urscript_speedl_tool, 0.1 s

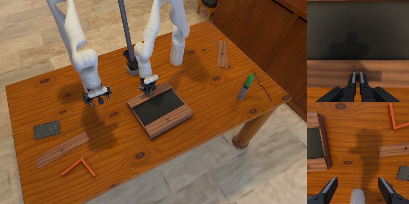R -285 975 696, 0 100 0, -89 0 -45, 85. L -28 1117 873, 8 99 -12, -85 0 -53, 7. Camera 1966, 0 82 58, 100 -1 0

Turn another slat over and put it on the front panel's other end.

speedl(in_tool([0.000, 0.000, 0.000, 0.00, 0.00, 0.00]), a=5) # right
rq_move(0) # right
speedl(in_tool([0.007, -0.007, 0.010, 0.05, -0.23, -0.07]), a=5) # left
rq_move(255) # left
